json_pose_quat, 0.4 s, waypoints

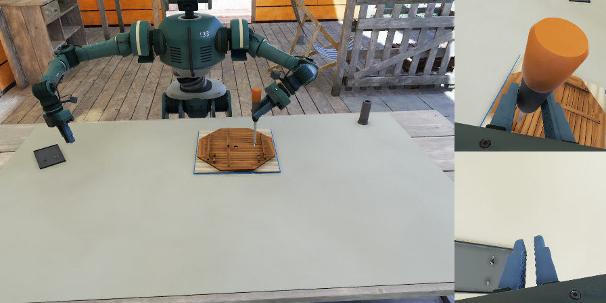R 416 -479 83, 9 23 -97, 48 84 24, 12. L 491 242 213, 14 -79 -60, -98 -17 0, 29. Base. Camera 1610 95 793, -83 3 -55, 5 100 -1
{"right": {"position": [0.416, -0.479, 0.083], "rotation": [0.016, 0.254, 0.959, 0.123], "gripper": 0.012}, "left": {"position": [0.491, 0.242, 0.213], "rotation": [0.289, 0.685, -0.574, 0.342], "gripper": 0.029}, "base": [0.000, 0.000, 0.000]}

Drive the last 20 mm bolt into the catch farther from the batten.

{"right": {"position": [0.415, -0.536, 0.055], "rotation": [0.002, 0.438, 0.899, 0.021]}, "left": {"position": [0.494, 0.255, 0.189], "rotation": [0.288, 0.686, -0.575, 0.341], "gripper": 0.000}}
